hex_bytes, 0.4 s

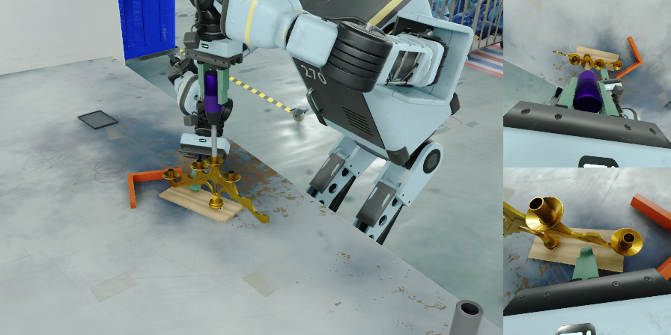R -129 661 1110, -20 70 -69, -96 0 28, 0. L -75 408 1049, -1 100 -1, -80 0 60, 36. Base. Camera 1442, 0 48 88, 100 -1 0

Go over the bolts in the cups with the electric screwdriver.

7F57F1806800800800FF87FA8057D2800800800FF3800800800
